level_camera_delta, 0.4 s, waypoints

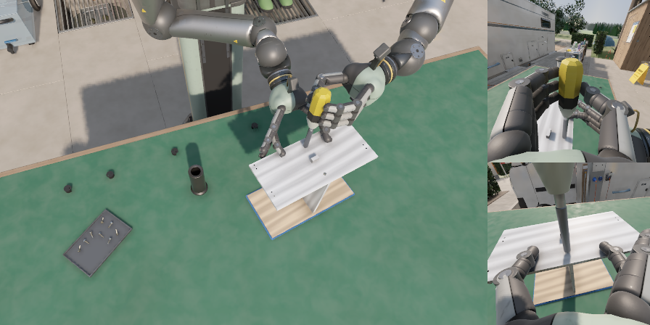R 152 669 429, 32 31 -90, -94 1 -33, 97, tips 0 -58 145, 23 101 130, 0 56 147, -23 97 134. L 161 526 424, -83 1 -56, -56 -1 83, 27, tips 0 24 145, 23 -21 147, 0 -21 146, -23 -21 146. Base. Camera 1634, 2 87 49, 100 -2 0

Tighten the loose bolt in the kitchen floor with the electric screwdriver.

R500502500500500500501t500499500i500500500m500501500r500504496 L500499500500500500485t500475490i500514496m500513496r500513496 B500500500
